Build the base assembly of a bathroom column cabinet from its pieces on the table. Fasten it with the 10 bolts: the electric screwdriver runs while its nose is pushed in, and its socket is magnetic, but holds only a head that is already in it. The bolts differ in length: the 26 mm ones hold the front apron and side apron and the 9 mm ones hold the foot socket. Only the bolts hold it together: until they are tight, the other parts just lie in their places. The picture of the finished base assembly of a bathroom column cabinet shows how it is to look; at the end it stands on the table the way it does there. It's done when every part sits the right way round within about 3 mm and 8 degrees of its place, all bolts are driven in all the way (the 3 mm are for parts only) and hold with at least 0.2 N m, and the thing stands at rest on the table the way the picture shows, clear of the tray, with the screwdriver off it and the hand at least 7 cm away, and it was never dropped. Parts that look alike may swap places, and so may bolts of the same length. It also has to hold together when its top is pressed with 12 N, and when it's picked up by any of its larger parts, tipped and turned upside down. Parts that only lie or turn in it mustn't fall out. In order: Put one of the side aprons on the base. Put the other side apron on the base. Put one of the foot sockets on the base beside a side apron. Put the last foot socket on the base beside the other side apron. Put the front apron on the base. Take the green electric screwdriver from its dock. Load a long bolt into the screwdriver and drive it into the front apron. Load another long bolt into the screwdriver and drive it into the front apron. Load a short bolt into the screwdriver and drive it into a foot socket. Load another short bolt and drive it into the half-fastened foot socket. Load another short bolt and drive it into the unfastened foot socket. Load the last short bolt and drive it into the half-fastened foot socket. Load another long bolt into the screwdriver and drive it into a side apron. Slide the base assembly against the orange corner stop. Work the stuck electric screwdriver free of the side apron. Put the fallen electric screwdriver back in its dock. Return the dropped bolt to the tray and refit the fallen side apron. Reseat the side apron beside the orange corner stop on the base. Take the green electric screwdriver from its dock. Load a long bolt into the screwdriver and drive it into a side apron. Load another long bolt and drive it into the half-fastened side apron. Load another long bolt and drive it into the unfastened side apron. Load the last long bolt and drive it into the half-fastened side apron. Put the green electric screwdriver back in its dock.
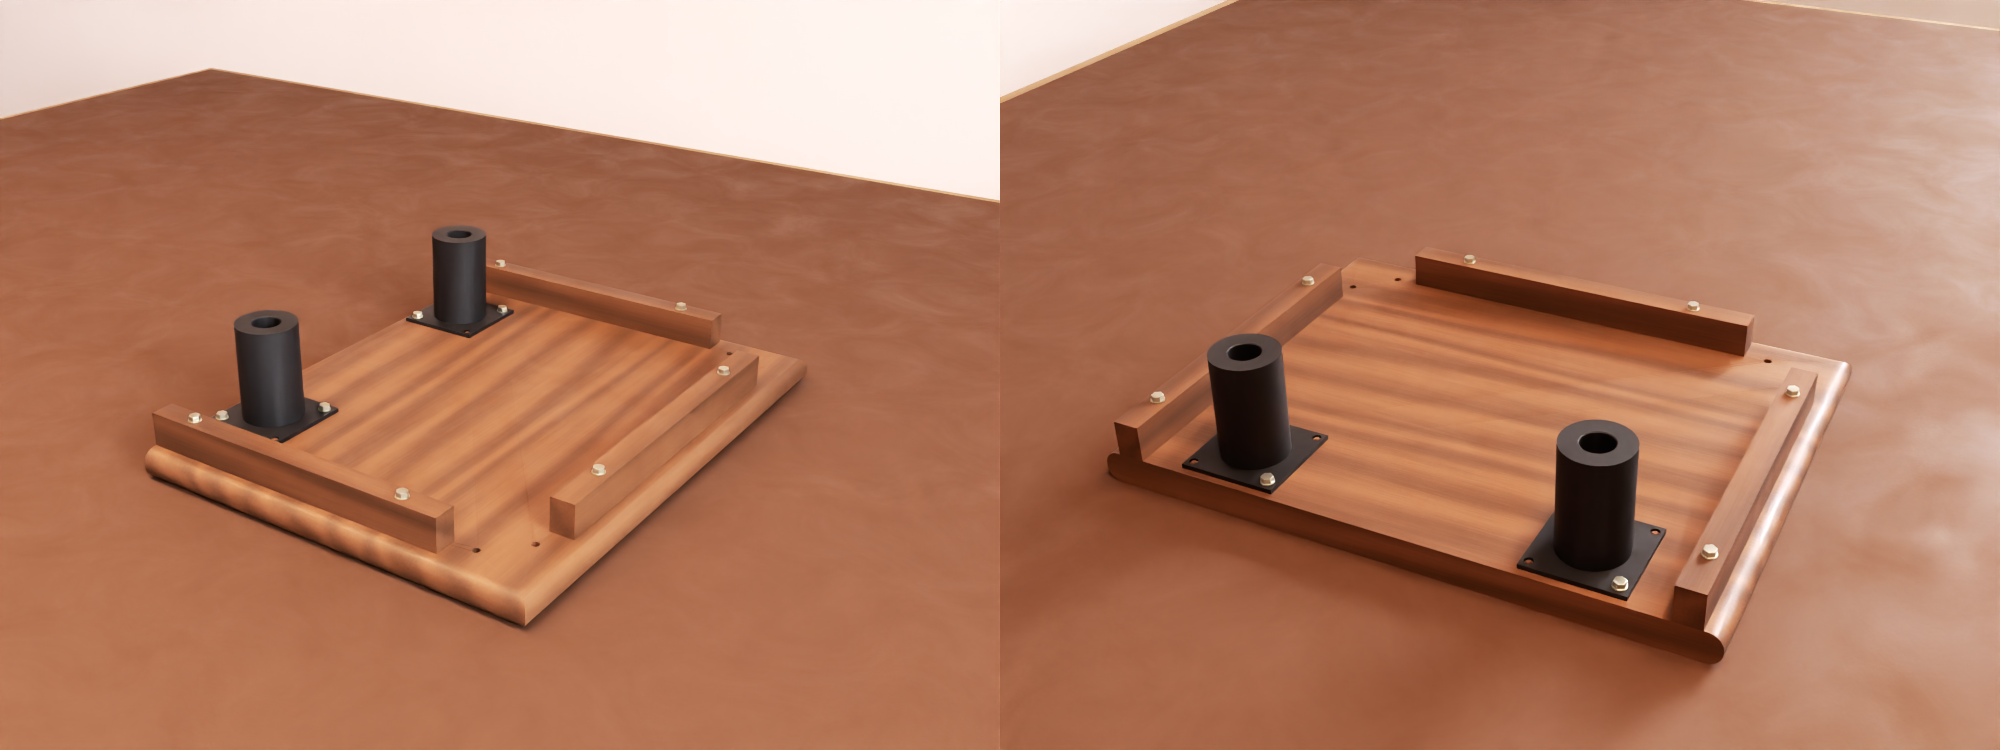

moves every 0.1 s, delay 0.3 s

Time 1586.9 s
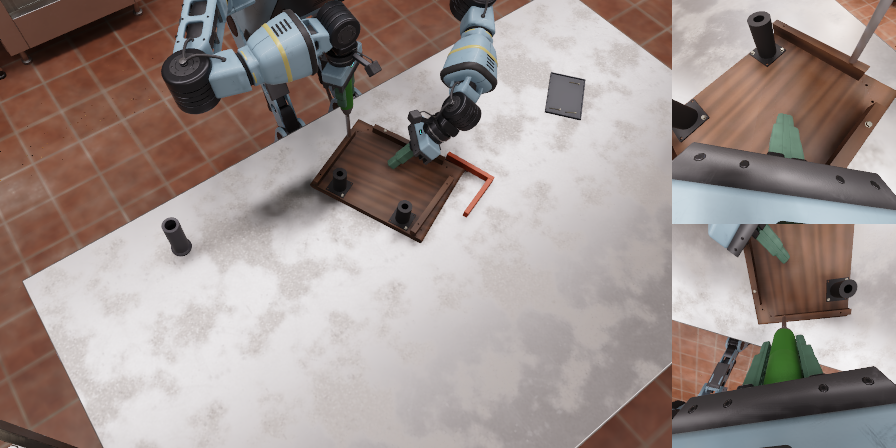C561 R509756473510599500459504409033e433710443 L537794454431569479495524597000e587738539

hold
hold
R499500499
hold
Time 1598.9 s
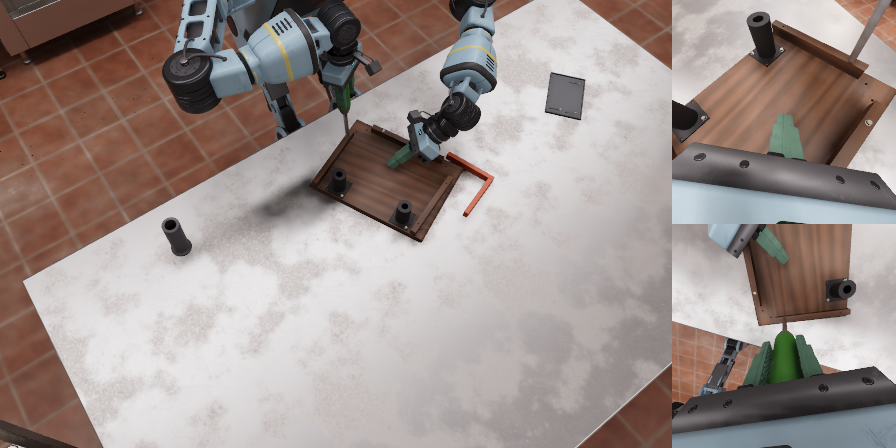C561 R509756473510600499459503409033e433710443 L537794454431569479495524597000e587738538

hold
R499502501
hold
hold
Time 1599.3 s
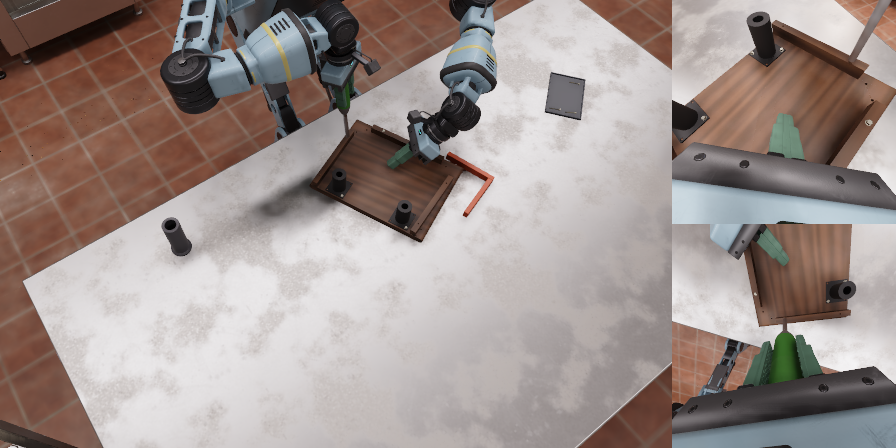C561 R509755473510599499459503409033e434710443 L537794454431569479495524597000e587738539

R499501499
hold
hold
R498502500502500503534
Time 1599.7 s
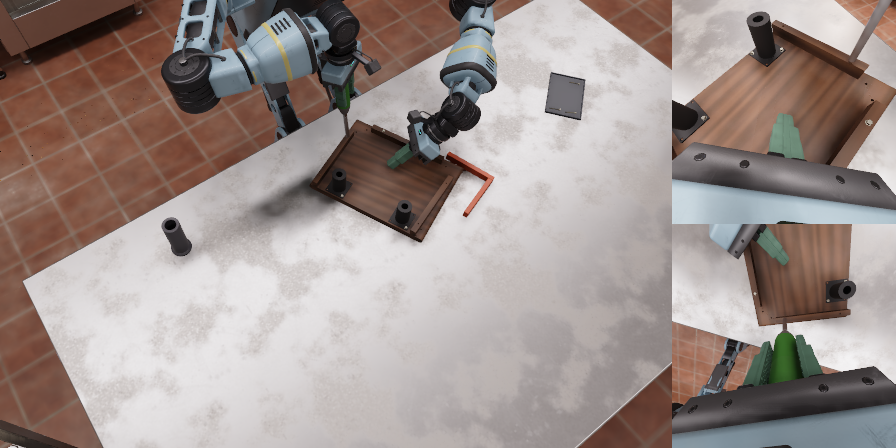C561 R509755473511599498459503409033e433710443 L537794454431569479495524597000e587738539

hold
hold
hold
hold
